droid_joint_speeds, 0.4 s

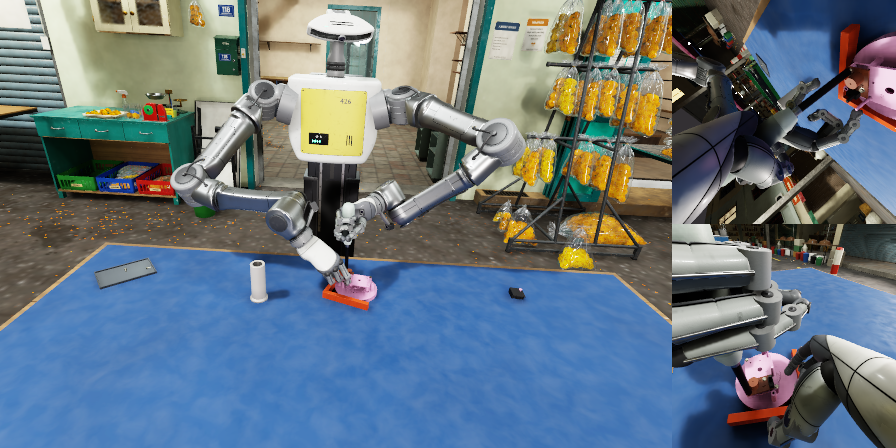R joints 45 35 -63 109 63 -54 40, 514 41 55, -44 27 -86, 70 70 -13, 43, tips 12 11 131, 16 92 132, 6 47 80, -11 43 71. L joints 75 52 -125 125 -53 -64 36, 532 66 184, 99 -9 -9, 10 98 18, 0, tips 19 -51 132, 17 -66 134, 7 -41 78, -10 -36 72. Torso joints 724. Base. Camera 1391 39 628, -90 -1 -43, -3 100 5

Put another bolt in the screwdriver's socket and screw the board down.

[0.00, 0.00, 0.00, 0.00, 0.00, 0.00, 0.00, 0.59, 0.000, 0.000, 0.000, 0.000, 0.000, 0.000, 0.000, 0.000, 0.000, 0.000, 0.000, 0.000, 0.00, 0.01, 0.00, 0.00, 0.00, 0.01, 0.01, 1.00, 0.000, 0.000, 0.000, 0.000, 0.000, 0.000, 0.000, 0.000, 0.000, 0.000, 0.000, 0.000, 0.000, 0.000, 0.000, 0.000]
